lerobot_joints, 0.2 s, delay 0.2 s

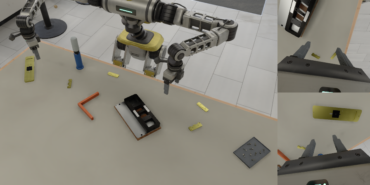R joints 113 77 -120 99 -86 82 -129, 406 -430 904, 0 -1 -100, -52 -85 0, 58. L joints 126 84 -127 123 -87 88 -65, 333 358 927, 0 0 -100, -98 22 0, 86. Torso joints 376. Base. Camera 1166 578 1799, -61 -29 -74, -43 90 0
{"right_j1.pos": 112.9, "right_j2.pos": 77.0, "right_j3.pos": -120.1, "right_j4.pos": 98.6, "right_j5.pos": -86.1, "right_j6.pos": 81.8, "right_j7.pos": -128.5, "right_grip.pos": 53, "left_j1.pos": 126.1, "left_j2.pos": 84.5, "left_j3.pos": -126.5, "left_j4.pos": 122.8, "left_j5.pos": -87.3, "left_j6.pos": 87.7, "left_j7.pos": -65.3, "left_grip.pos": 78, "t1.pos": 375.9, "forward.pos": 0.0, "left.pos": 0.0, "turn_left.pos": 0.0}

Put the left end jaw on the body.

{"right_j1.pos": 104.3, "right_j2.pos": 75.7, "right_j3.pos": -121.2, "right_j4.pos": 82.3, "right_j5.pos": -84.3, "right_j6.pos": 73.4, "right_j7.pos": -129.9, "right_grip.pos": 43, "left_j1.pos": 121.7, "left_j2.pos": 100.4, "left_j3.pos": -125.3, "left_j4.pos": 119.5, "left_j5.pos": -96.5, "left_j6.pos": 89.1, "left_j7.pos": -46.8, "left_grip.pos": 78, "t1.pos": 375.9, "forward.pos": -0.1, "left.pos": 0.0, "turn_left.pos": 0.0}
